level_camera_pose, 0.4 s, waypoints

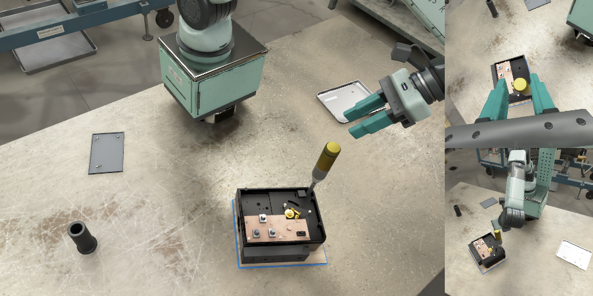R 299 474 436, -66 75 -3, 2 5 100, 36. Camera 829, 6 80 60, 100 -8 0
R575619359434575497502505600036

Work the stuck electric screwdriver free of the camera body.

R579621360410542490490504599036
